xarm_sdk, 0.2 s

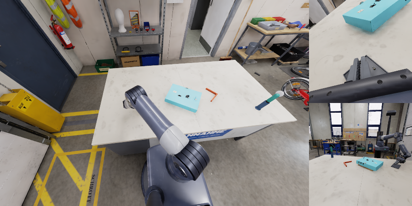R 612 141 48, 40 -78 -48, -90 -44 -3, 6. Base. Head -6 54. Camera 14 148 842, 58 -6 -81, -10 -99 0
arm.set_servo_cartesian([612.1, 141.3, 48.3, -177.0, -61.3, -66.4])
arm.set_gripper_position(47)
base.move(0.0, 0.0, 0.0)
head.move(-5.9, 53.9)

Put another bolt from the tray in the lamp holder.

arm.set_servo_cartesian([616.6, 120.6, 83.2, -169.6, -55.9, -79.3])
arm.set_gripper_position(29)
